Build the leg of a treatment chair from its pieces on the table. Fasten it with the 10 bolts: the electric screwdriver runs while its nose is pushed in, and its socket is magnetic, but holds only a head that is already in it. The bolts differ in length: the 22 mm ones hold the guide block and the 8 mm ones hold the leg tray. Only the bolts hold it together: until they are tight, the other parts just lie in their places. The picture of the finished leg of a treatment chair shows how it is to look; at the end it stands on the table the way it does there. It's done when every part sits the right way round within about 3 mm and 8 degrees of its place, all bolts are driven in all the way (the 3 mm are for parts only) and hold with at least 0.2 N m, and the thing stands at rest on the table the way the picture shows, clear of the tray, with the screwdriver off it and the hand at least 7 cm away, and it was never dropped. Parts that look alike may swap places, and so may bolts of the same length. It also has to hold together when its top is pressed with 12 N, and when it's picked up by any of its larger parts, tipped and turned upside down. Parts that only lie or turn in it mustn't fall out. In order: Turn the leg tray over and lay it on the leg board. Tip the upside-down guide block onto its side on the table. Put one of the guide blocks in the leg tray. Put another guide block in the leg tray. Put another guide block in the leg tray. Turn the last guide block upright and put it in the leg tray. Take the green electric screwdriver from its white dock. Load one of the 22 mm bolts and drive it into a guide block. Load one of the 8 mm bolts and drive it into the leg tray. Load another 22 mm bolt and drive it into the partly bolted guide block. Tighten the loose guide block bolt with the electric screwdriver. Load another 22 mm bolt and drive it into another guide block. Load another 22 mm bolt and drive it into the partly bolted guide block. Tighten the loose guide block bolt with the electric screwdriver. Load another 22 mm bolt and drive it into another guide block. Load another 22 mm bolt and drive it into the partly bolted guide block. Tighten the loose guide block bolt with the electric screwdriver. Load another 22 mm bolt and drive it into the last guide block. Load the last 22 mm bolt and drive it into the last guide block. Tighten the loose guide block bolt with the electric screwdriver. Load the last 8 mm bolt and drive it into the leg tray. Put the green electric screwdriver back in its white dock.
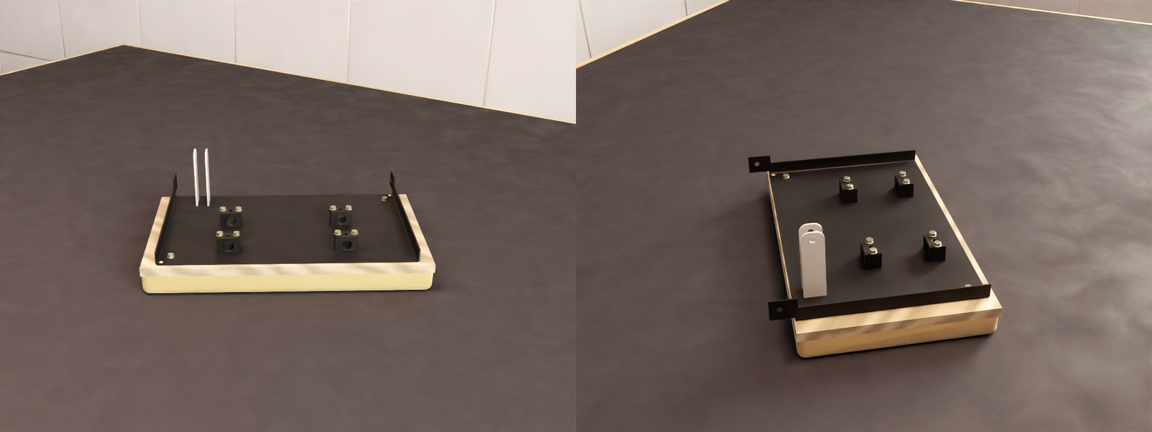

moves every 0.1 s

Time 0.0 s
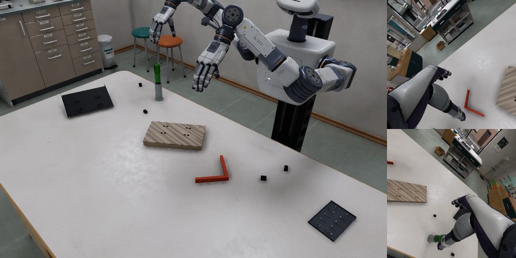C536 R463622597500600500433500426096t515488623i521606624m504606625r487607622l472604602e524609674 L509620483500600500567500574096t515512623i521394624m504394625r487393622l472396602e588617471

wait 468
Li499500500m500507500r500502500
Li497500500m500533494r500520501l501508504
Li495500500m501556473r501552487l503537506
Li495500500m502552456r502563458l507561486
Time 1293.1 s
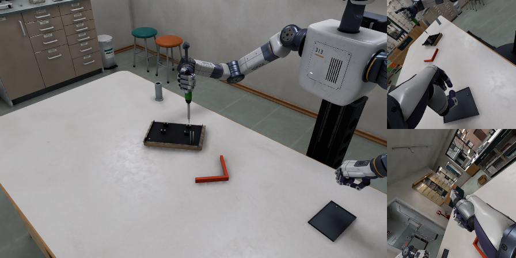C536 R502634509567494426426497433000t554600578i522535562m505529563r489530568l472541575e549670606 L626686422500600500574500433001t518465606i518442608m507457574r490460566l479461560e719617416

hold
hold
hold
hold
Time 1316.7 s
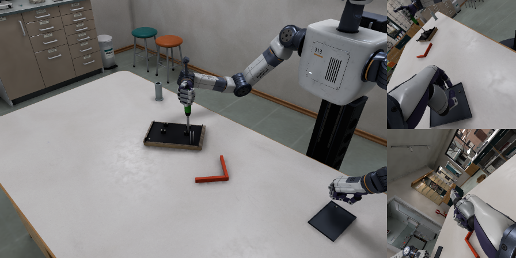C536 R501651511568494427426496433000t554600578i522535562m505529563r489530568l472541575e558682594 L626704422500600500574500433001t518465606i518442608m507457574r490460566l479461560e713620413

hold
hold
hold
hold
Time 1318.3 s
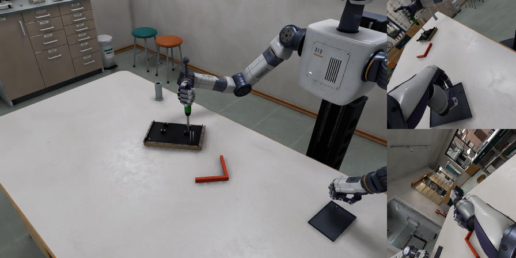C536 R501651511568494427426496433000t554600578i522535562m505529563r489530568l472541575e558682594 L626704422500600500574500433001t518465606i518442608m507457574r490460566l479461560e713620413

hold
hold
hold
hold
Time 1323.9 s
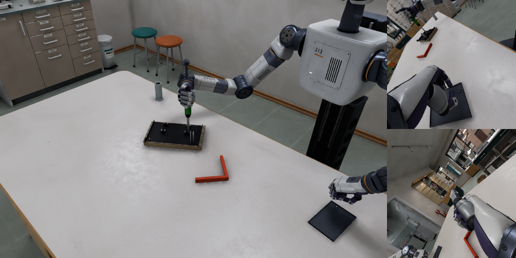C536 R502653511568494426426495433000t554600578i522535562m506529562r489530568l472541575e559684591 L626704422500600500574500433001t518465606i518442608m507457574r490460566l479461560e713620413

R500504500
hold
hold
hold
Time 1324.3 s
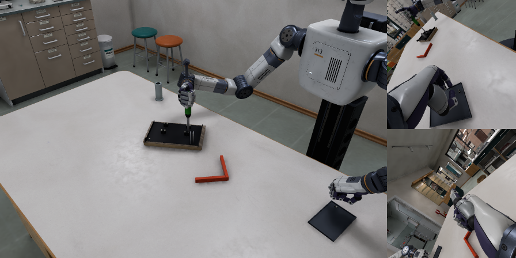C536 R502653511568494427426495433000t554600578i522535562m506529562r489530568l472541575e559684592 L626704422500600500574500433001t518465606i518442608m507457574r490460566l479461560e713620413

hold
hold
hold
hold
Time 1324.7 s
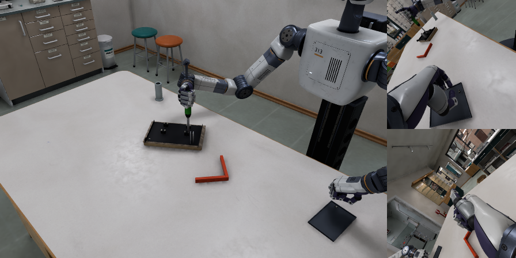C536 R502653511568494427426495433000t554600578i522535562m506529562r489530568l472541575e559684591 L626704422500600500574500433001t518465606i518442608m507457574r490460566l479461560e713620413

hold
hold
hold
hold
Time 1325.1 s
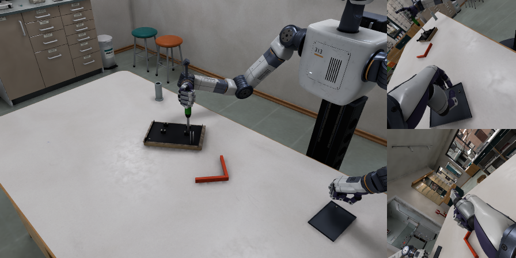C536 R502653511568494427426495433000t554600578i522535562m506529562r489530568l472541575e560684591 L626704422500600500574500433001t518465606i518442608m507457574r490460566l479461560e713620413

hold
hold
Ri500502501m500502501r500502500
R499506500
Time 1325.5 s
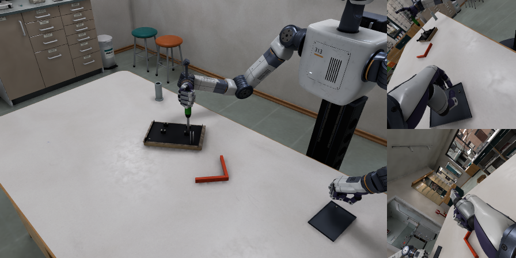C536 R502653511568494427426495433000t554600578i523535562m506529564r489530569l472541575e560684591 L626704422500600500574500433001t518465606i518442608m507457574r490460566l479461560e713620413

R499508500499500498500i500501499m500503495r499501496
hold
hold
R499506499
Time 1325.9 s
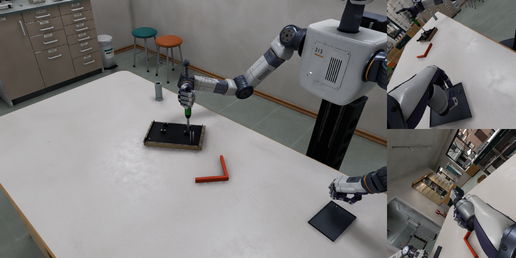C536 R502654511567494426426495433000t554600578i523535562m506529562r489530568l472541575e560684591 L626704422500600500574500433001t518465606i518442608m507457574r490460566l479461560e713620413

hold
hold
hold
R500506500
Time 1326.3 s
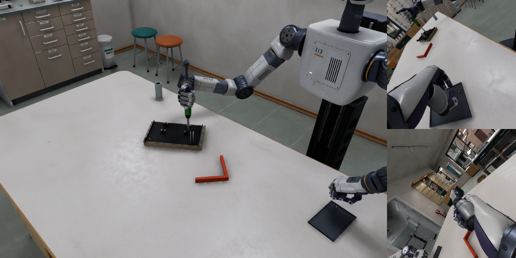C536 R501654511567494426426495433000t554600578i523535562m506529562r489530568l472541575e560684591 L626704422500600500574500433001t518465606i518442608m507457574r490460566l479461560e713620413

hold
hold
R499506499
hold
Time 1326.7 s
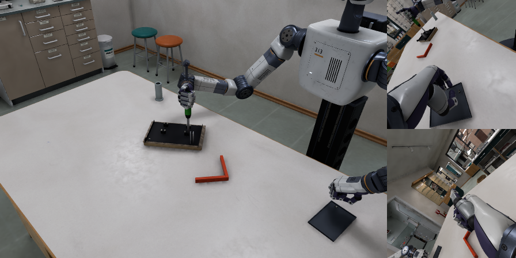C536 R502654511567494426426495433000t554600578i523535562m506529562r489530568l472541575e560684591 L626704422500600500574500433001t518465606i518442608m507457574r490460566l479461560e713620413

hold
hold
hold
hold
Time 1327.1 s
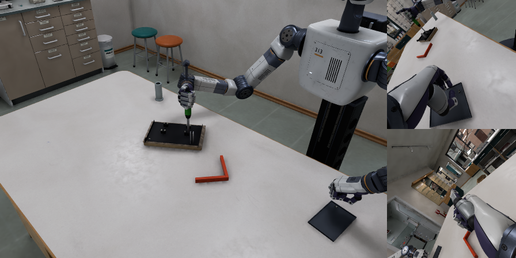C536 R502654511568494427426495433000t554600578i523535561m506528561r489529567l472540575e560684591 L626704422500600500574500433001t518465606i518442608m507457574r490460566l479461560e713620413

hold
R499506500r500502496l500500498
hold
hold
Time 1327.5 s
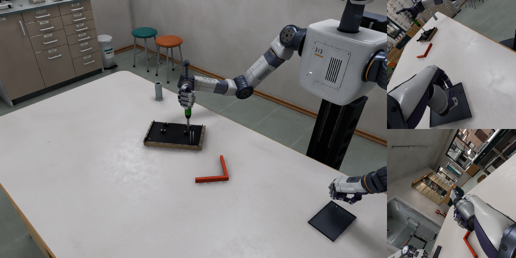C536 R502654511568494427426495433000t554600578i523535561m506529562r489530568l472541574e560684591 L626704422500600500574500433001t518465606i518442608m507457574r490460566l479461560e713620413

hold
hold
hold
hold
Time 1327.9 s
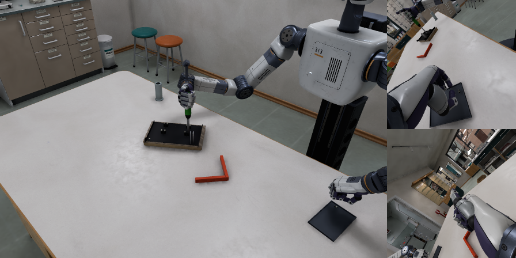C536 R502654511568494426426495433000t554600578i523535561m506529562r489530568l472540574e560684591 L626704422500600500574500433001t518465606i518442608m507457574r490460566l479461560e713620413

hold
hold
hold
hold
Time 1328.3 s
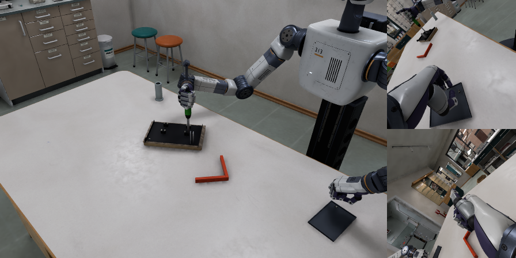C536 R502654511568494426426495433000t554600578i523535561m506529562r489530568l472540574e560684591 L626704422500600500574500433001t518465606i518442608m507457574r490460566l479461560e713620413

hold
hold
hold
hold
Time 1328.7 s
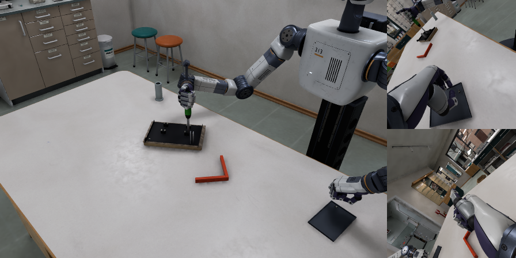C536 R502654511568494426426495433000t554600578i523535561m506529562r489530568l472540574e560684591 L626704422500600500574500433001t518465606i518442608m507457574r490460566l479461560e713620413

hold
R499503500500500498500
R499498500501500499500
R499495500
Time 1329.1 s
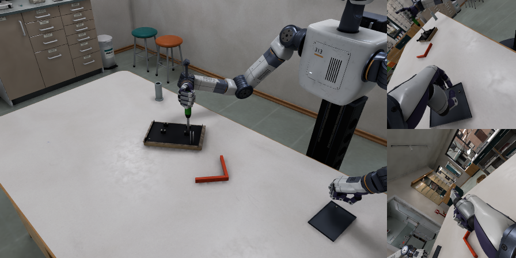C536 R502653511568495426426495433000t554600578i523535561m506528562r489530568l472540574e559684592 L626704422500600500574500433001t518465606i518442608m507457574r490460566l479461560e713620413

R499494500
R500493500
R500491500
R500491500
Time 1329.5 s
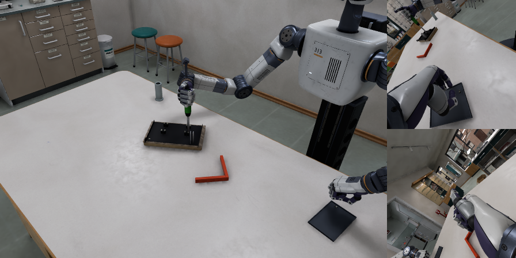C536 R501651511567493427426496433000t554600578i523535561m506528562r489530568l472540574e559684592 L625704422500600500574500433001t518465606i518442608m507457574r490460566l479461560e713620413

R497493501
R494496501
R492498501
R492499501
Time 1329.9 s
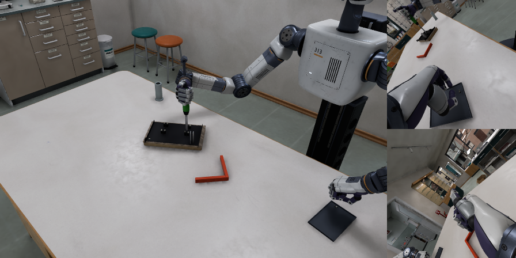C536 R499649511567493426426496433000t554600578i523535561m506528562r489530568l472540574e557682591 L625704422500600500574500433001t518465606i518442608m507457574r490460566l479461560e713620413

R494500501
R497501501
R499501500
hold
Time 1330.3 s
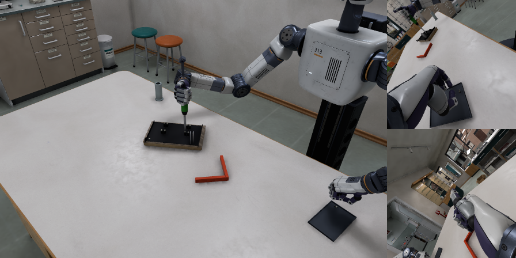C536 R497650511567493426426496433000t554600578i523535561m506528562r489530568l472540574e556681591 L625704422500600500574500433001t518465606i518442608m507457574r490460566l479461560e713620413

hold
hold
hold
hold
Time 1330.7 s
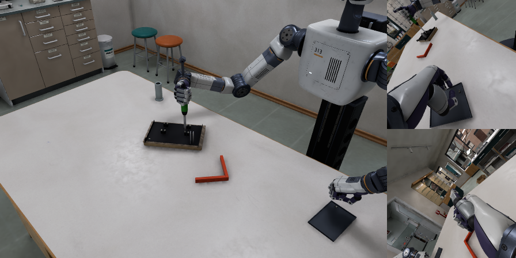C536 R497650511567493426426496433000t554600578i523535561m506528562r489530568l472540574e556681591 L625704422500600500574500433001t518465606i518442608m507457574r490460566l479461560e713620413

hold
hold
hold
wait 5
R500501500i499502501m500502501r500502500
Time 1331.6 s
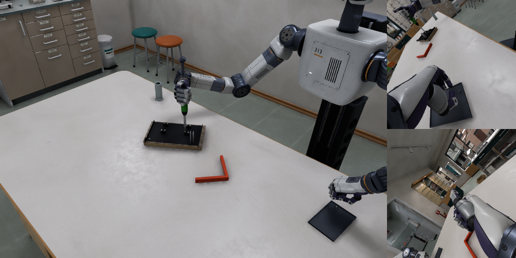C536 R498650511567493426426496433000t554600578i523535561m506528562r489530568l472540574e556681591 L625704422500600500574500433001t518465606i518442608m507457574r490460566l479461560e713620413

R499504500
R499505499i499501499m500503496r500501495
R499505499
hold
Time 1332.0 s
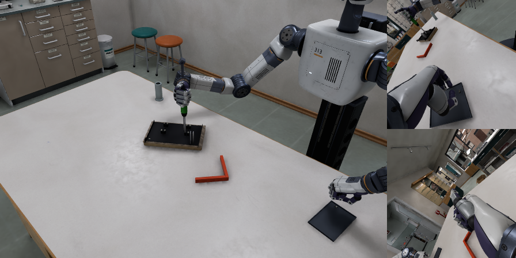C536 R497652511567493427426496433000t554600578i522535561m506528562r489530568l472540574e556682590 L625704422500600500574500433001t518465606i518442608m507457574r490460566l479461560e713620413

R501501500
hold
R502500501
R501500501
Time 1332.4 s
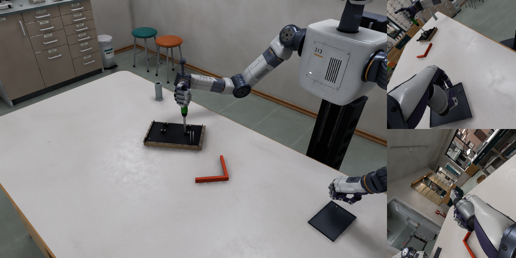C536 R498652511568494426426496433000t554600578i522535561m506528562r489529567l472540574e556682590 L626704422500600500574500433001t518465606i518442608m507457574r490460566l479461560e713620413

R500500501
R499500501
R498500500
hold
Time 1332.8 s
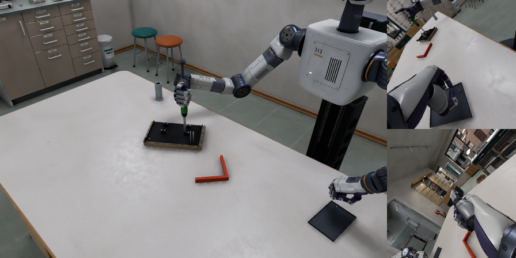C536 R497652511567493427426496433000t554600578i522535561m506528562r489529567l472540574e556682590 L626704422500600500574500433001t518465606i518442608m507457574r490460566l479461560e713620413

R499499498
R501498499
hold
R502499501
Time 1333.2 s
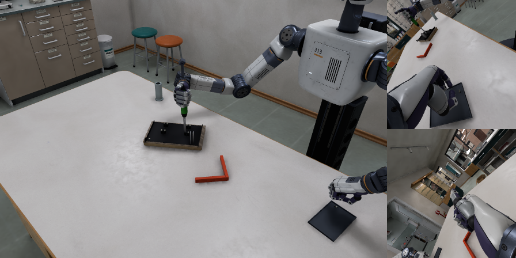C536 R497652511567493426426496433000t554600578i522535561m506528562r489529567l472540574e556682590 L625704422500600500574500433001t518465606i518442608m507457574r490460566l479461560e713620413

R501500501
R501502501500500500500
R500503500
R500505500500500500500
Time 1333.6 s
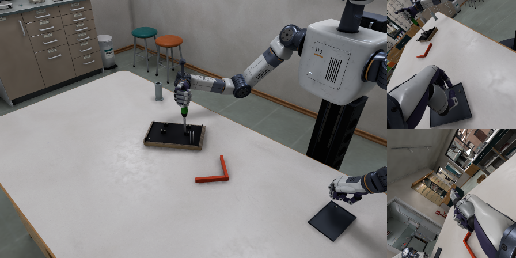C536 R497652511567493426426495433000t554600578i522535561m506528562r489529567l472540574e557682590 L626704422500600500574500433001t518465606i518442608m507457574r490460566l479461560e713620413

R500506499
R500506500
hold
hold
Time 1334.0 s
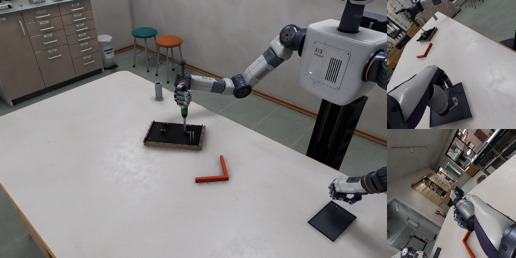C536 R498653511567494426426495433000t554600578i522535561m506528562r489529567l472540574e557682590 L626704422500600500574500433001t518465606i518442608m507457574r490460566l479461560e713620413

R499504499
hold
R500504500
hold
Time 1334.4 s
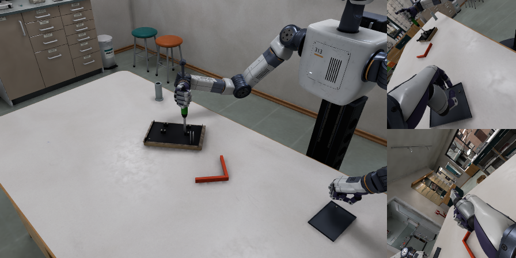C536 R498653511567494426426495433000t554600578i522535561m506528562r489529567l472540574e557682590 L626704422500600500574500433001t518465606i518442608m507457574r490460566l479461560e713620413

R499504501
hold
hold
hold
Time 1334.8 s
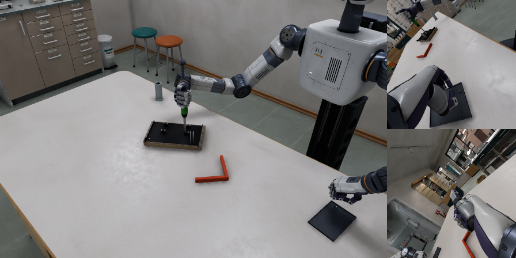C536 R497653511567494426426495433000t554600578i522535561m506528562r489529567l472540574e557682590 L626704422500600500574500433001t518465606i518442608m507457574r490460566l479461560e713620413

hold
hold
hold
R500504499
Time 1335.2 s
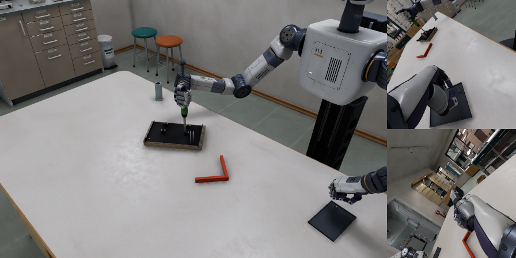C536 R497653511567494426426495433000t554600578i522535561m506528562r489529567l472540574e557682590 L626704422500600500574500433001t518465606i518442608m507457574r490460566l479461560e713620413

hold
hold
hold
hold
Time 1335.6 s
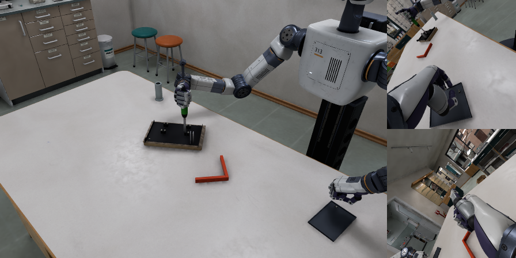C536 R498653511567494426426495433000t554600578i522535561m506528562r489529567l472540574e557682590 L626704422500600500574500433001t518465606i518442608m507457574r490460566l479461560e713620413

R499504500
R499506500
R499507500
R499508500
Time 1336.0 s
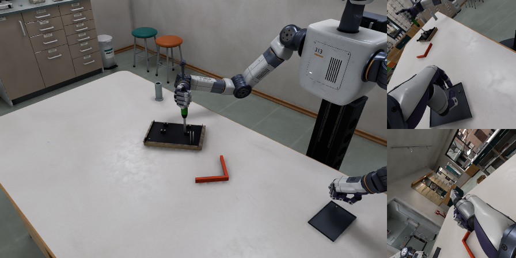C536 R497654511567494426426495433000t554600578i522535561m506528562r489529567l472540574e557682590 L626704422500600500574500433001t518465606i518442608m507457574r490460566l479461560e713620413

R499508500499500498500
R499508500
hold
hold
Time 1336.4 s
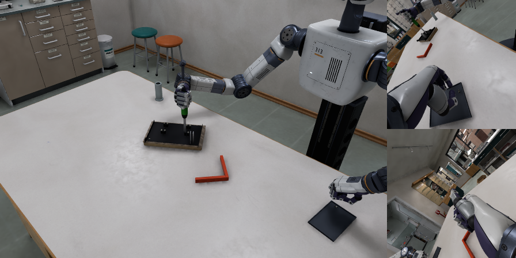C536 R498654511568494427426495432000t554600578i523535561m506528562r489529567l472540574e557682590 L626704422500600500574500433001t518465606i518442608m507457574r490460566l479461560e713620413

hold
hold
hold
hold
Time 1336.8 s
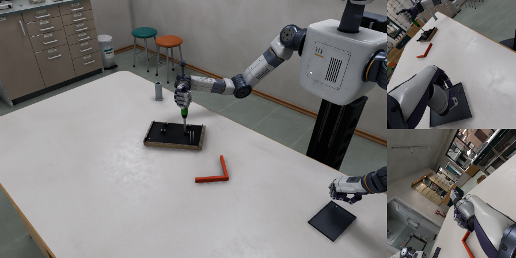C536 R498654511567494426426495433000t554600578i523535561m506528562r489529567l472540574e557682590 L626704422500600500574500433001t518465606i518442608m507457574r490460566l479461560e713620413

hold
hold
hold
hold
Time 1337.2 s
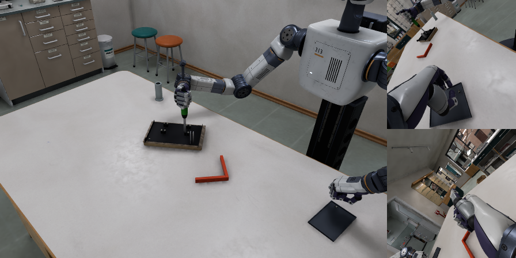C536 R498654511567494426426495433000t554600578i523535561m506528562r489529567l472540574e557682590 L626704422500600500574500433001t518465606i518442608m507457574r490460566l479461560e713620413

hold
hold
hold
hold
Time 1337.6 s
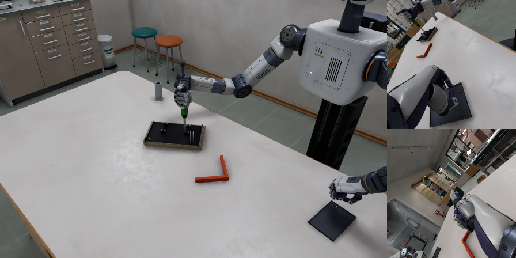C536 R498654511567494426426495433000t554600578i523535561m506528562r489529567l472540574e557682590 L626704422500600500574500433001t518465606i518442608m507457574r490460566l479461560e713620413

hold
R499504500500500498500
R499499500501500499500
R499495500501500500500
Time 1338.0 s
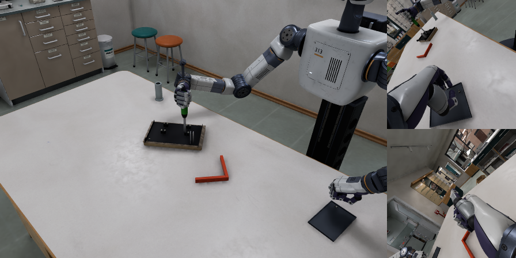C536 R497653511567495426426495433000t554600578i523535561m506528562r489529567l472540574e557682590 L626704422500600500574500433001t518465606i518442608m507457574r490460566l479461560e713620413

R499494500
R500493500
R500491500
R501488500
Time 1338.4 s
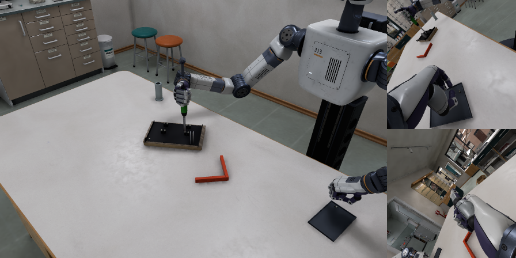C536 R497651511567494426426496433000t554600578i522535561m506528562r489529567l472540574e556682590 L625704422500600500574500433001t518465606i518442608m507457574r490460566l479461560e713620413

R501484500
R500482500
hold
hold
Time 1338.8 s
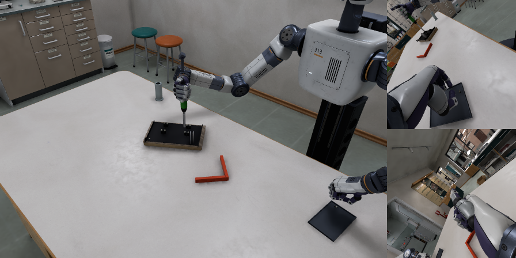C536 R497646511567494426426496433000t554600578i522535561m506528562r489529567l472540574e555680591 L625704422500600500574500433001t518465606i518442608m507457574r490460566l479461560e713620413

hold
hold
hold
hold
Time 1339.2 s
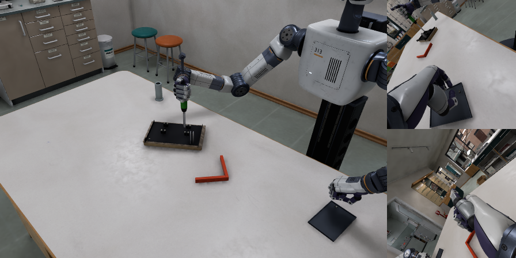C536 R497646511567494426426496433000t554600578i522535561m506528562r489529567l472540574e555680591 L625704422500600500574500433001t518465606i518442608m507457574r490460566l479461560e713620413

R501499500
hold
hold
hold
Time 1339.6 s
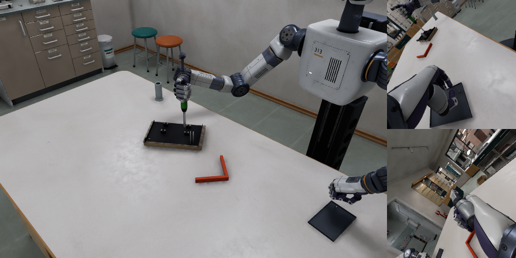C536 R497646511567494426426496433000t554600578i522535561m506528562r489529567l472540574e555680591 L625704422500600500574500433001t518465606i518442608m507457574r490460566l479461560e713620413

hold
hold
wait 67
Lt500499500i500501500
L500501501500498500500t500495500i501505500
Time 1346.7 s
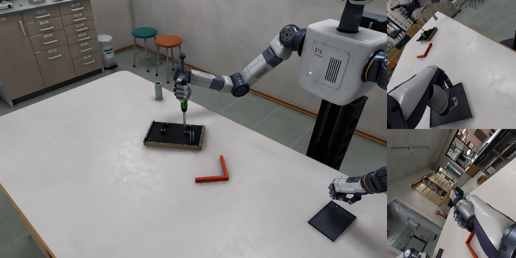C536 R497646511567494426426496433000t554600578i522535561m506528562r489529567l472540574e555680591 L625704422500600500574500433000t518464606i518442608m507457574r490460566l479461560e713620413

L501504501500495500500
L502508503500490500500i501505500
L502511504500485500500t500497500i500504500
L502513505500482500500t500497500
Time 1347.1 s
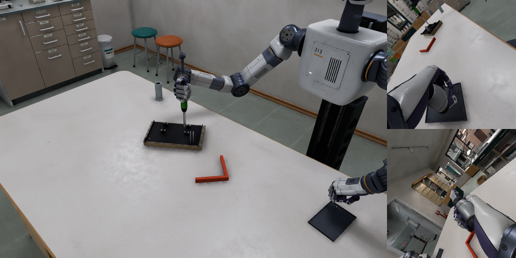C536 R497646511567494426426496433000t554600578i522535561m506528562r489529567l472540574e555680591 L626708423500600500583500444000t518460607i519447608m507457574r490460566l479461560e715620414

L502513505500481500500t500501500i500501500
L501512504500485501500t500498498i500503498m500500498r500500499l500500499
L501510504500490501500t501497498i501504498m500500497r500500497l500500497
L501509502500494500500i501504498m500500497
